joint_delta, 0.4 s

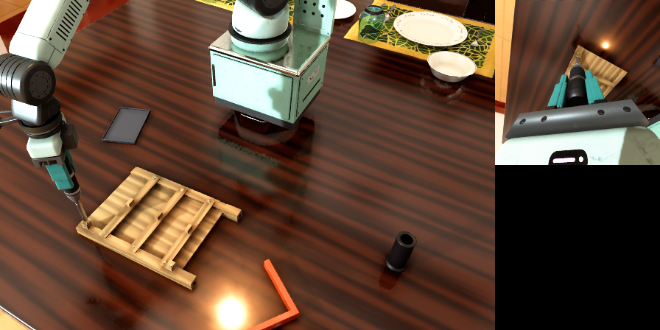R joints 27 56 28 73 -27 58 -124, 588 -145 195, 0 1 -100, -78 -63 0, 31. Camera 919 451 813, -61 -34 -71, -49 87 0

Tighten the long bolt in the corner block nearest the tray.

R501503499502498495500469
